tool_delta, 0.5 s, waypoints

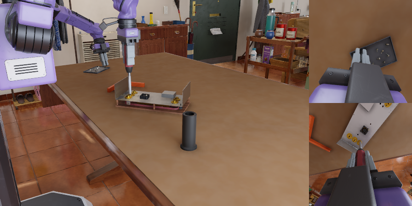R -102 216 1038, -1 100 0, 44 0 -90, 28. L -308 362 1665, 23 92 -30, -81 0 -59, 8. Base. Camera 1155, -1 35 94, 100 2 0

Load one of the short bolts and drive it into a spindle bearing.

R501499503500500500472 L500500500500500500501 B500500499
